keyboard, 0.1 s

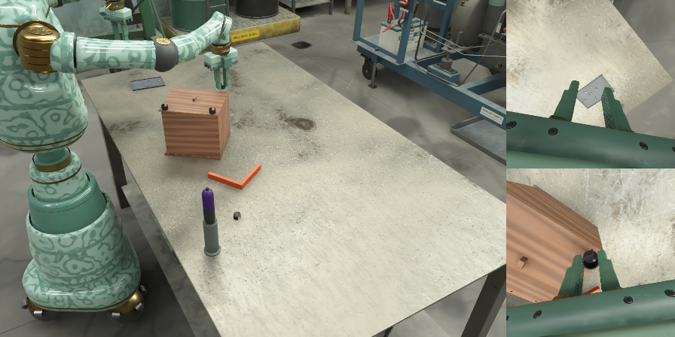R -115 734 1500, 0 100 0, 80 0 60, 21. L -529 676 1793, 0 100 0, -85 0 53, 34. Base. Camera 1711, 0 59 80, 100 1 0

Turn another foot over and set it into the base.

R> f2 x21
